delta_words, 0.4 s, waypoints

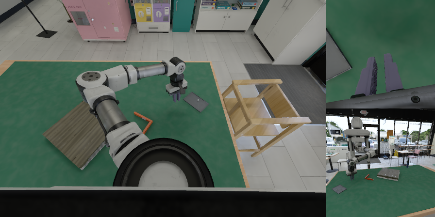R 81 613 453, 8 99 -14, -87 0 -49, 13. Base. Camera 702, 0 85 53, 100 0 0

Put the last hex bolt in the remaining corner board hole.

R right 89 away 32 tipnear 9 cw 27 tipright 3 B500500500
